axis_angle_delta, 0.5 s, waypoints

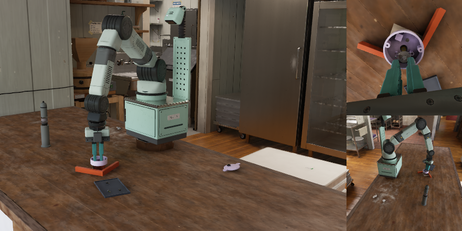R 419 138 70, -1 -1 -100, -86 51 0, 14. Camera 1214 1442 597, -66 -71 -23, -74 68 1

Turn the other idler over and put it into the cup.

position: 0.7 1.3 1.7
